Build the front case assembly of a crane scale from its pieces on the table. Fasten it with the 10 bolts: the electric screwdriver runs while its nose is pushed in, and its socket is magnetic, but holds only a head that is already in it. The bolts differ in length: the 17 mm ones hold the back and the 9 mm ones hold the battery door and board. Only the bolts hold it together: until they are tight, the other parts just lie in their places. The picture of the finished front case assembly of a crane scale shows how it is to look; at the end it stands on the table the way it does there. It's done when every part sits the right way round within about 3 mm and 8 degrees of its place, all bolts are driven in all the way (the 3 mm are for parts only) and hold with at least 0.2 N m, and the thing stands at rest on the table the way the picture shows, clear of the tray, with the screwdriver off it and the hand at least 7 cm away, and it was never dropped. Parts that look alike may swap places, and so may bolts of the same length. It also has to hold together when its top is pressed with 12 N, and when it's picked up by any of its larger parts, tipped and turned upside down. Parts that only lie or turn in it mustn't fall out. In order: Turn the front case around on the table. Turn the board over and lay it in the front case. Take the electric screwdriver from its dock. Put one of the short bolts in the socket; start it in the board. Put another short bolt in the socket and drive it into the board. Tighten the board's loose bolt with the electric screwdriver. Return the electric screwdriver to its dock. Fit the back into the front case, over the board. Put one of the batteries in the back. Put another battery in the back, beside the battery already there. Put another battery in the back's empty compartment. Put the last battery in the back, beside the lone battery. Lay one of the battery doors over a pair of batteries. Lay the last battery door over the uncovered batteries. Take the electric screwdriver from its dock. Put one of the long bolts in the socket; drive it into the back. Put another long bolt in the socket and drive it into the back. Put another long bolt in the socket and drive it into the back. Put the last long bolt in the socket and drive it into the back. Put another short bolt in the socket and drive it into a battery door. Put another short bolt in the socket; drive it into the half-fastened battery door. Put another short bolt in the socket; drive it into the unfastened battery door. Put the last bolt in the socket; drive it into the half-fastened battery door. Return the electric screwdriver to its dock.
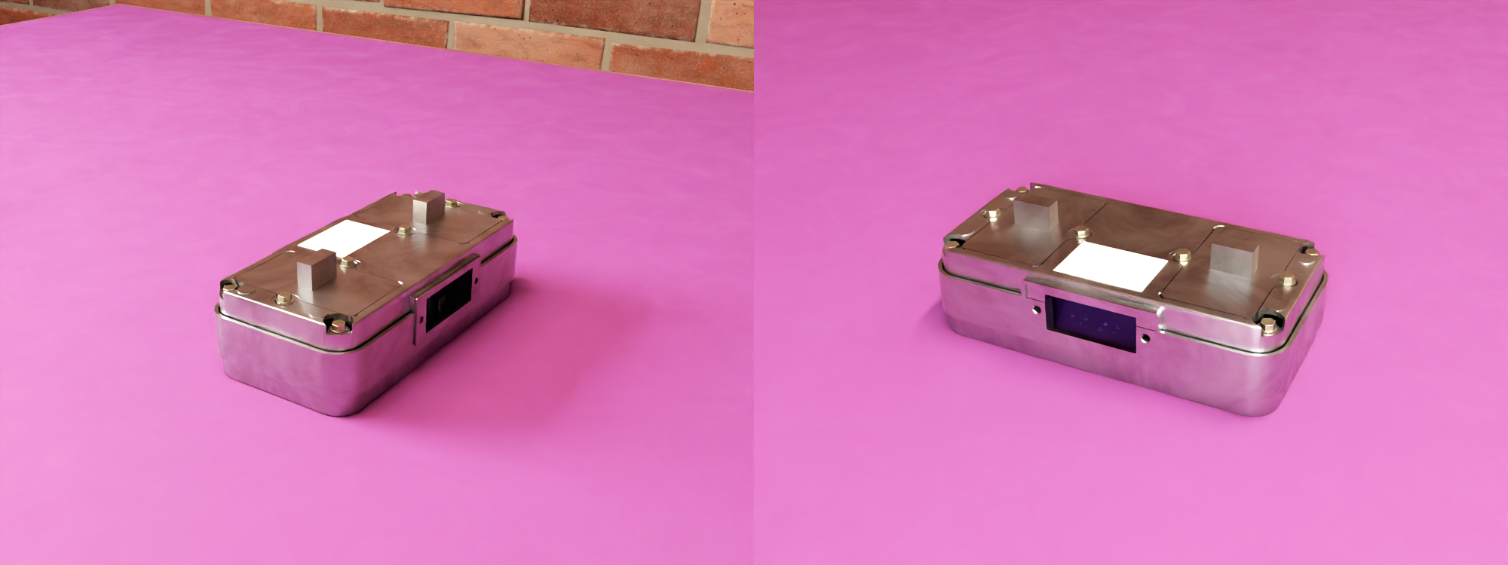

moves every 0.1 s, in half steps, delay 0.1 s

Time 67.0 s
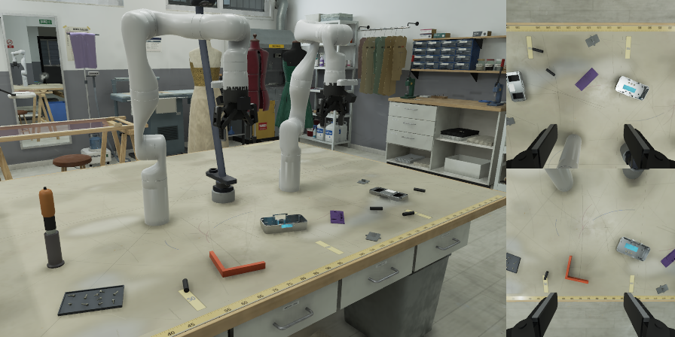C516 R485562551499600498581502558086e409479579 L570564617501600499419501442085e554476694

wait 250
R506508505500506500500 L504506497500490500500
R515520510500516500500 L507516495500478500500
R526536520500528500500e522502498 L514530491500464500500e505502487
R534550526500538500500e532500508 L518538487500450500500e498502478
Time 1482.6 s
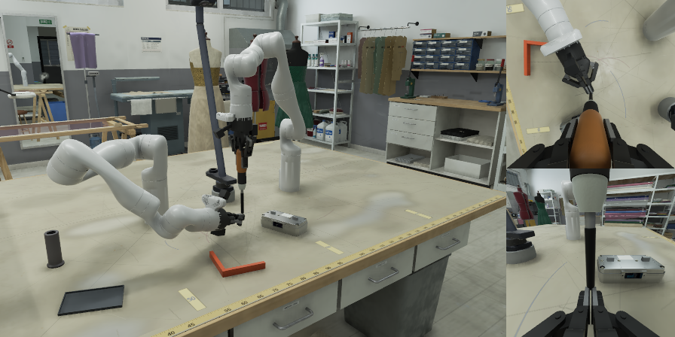C516 R485638577556528578581501442002e377569504 L486589579500600498452501588036e512491652

hold
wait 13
L500500500500502500500
L500498500500514500500
L500498500500528500500
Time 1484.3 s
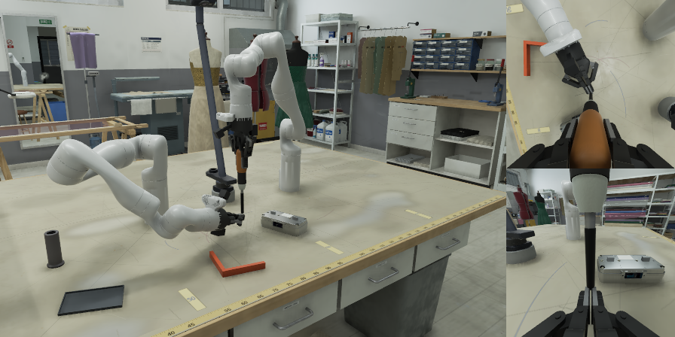C516 R485638577556528578581501442002e377569504 L486589579500600498456502590036e512491652

L500498500500536500500
L500500500500538500500
L500500500500536500500
L502500501500536500500
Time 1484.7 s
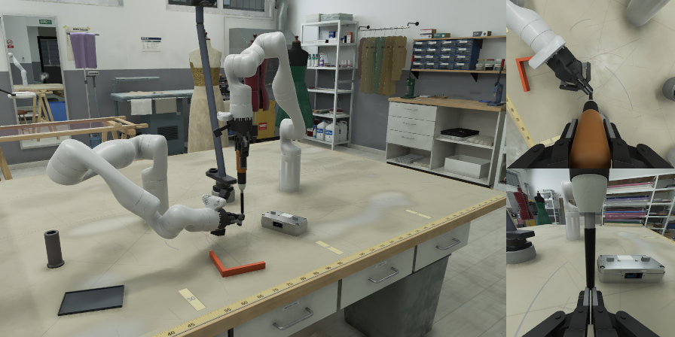C516 R485638577556528578581501442002e377569504 L486589579499600498482501598036e514491651

L502498501500536500500
L499498502500536500500
L500500500500536500500
L500500500500536500500
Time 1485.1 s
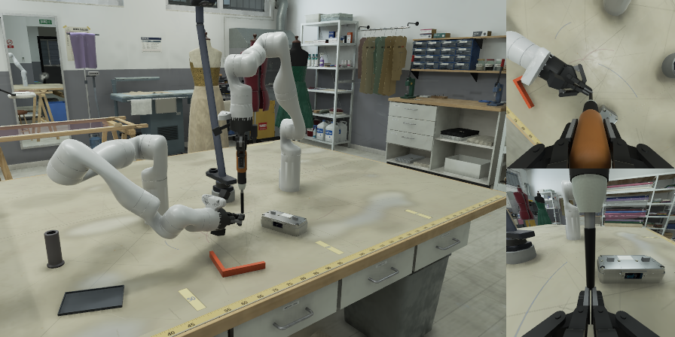C516 R485638577556528578581501442002e377569504 L486589580499600499509501600036e516491651

L500500500500536500500
L499498502500536500500
L500498500500536500500
L500500500500536500500
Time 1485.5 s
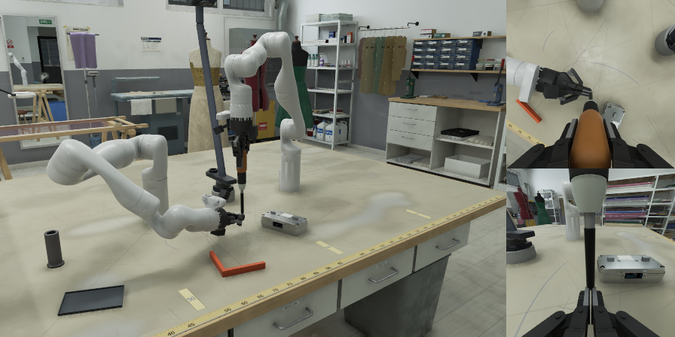C516 R485638577556528578581501442002e377569504 L486589580498600499536502593036e518491650

L500500500500536500500
L499500502500536500500
L502500501500528500500
L500498500500506500500
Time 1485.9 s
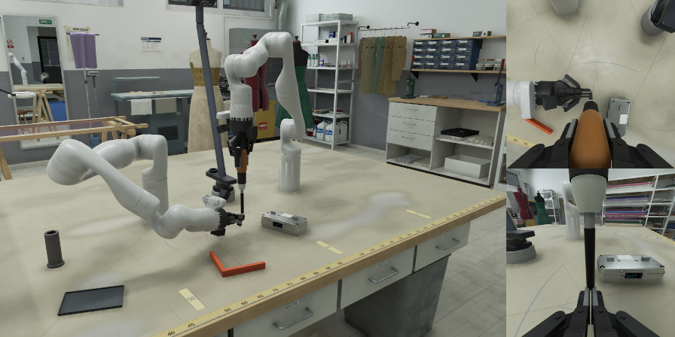C516 R485638577556528578581501442002e377569504 L486589580498600499558502582036e520491650

L500498500500490500500
L500500500500490500500
hold
hold
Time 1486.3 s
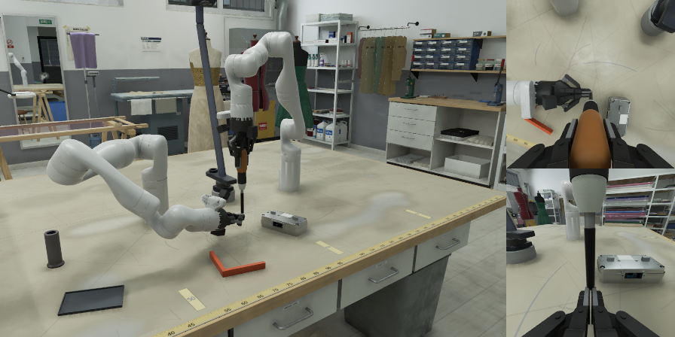C516 R485638577556528578581501442002e377569504 L486589580498600499554502584036e520491650

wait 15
L500500500500498500500
L500498500500486500500
L500498500500472500500
L500498500500464500500
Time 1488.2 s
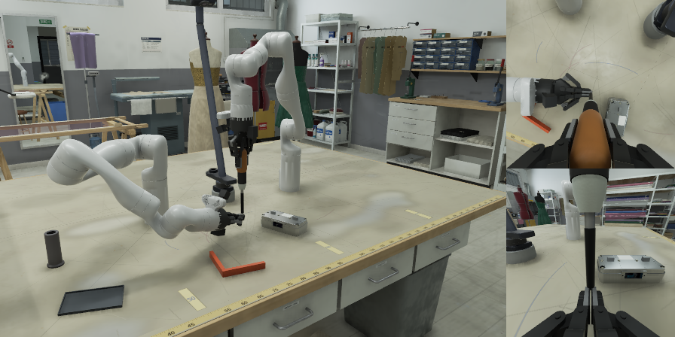C516 R485638577556528578581501442002e377569504 L486589580498600499544502590036e519491650

L500500500500462500500
L500500500500464500500
L498500499501464498500
L498500499501464498500
